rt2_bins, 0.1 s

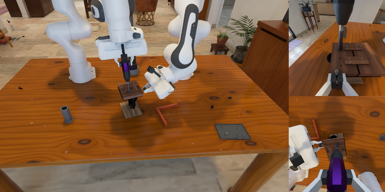R 447 -30 314, 1 7 -100, 9 -99 -7, 32. L 433 63 155, 25 -89 -39, -96 -28 0, 2. Camera 1118 3 669, -78 6 -63, 7 100 1

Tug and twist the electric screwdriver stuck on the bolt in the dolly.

0 128 128 128 128 128 128 179 128 127 128 128 128 128 255
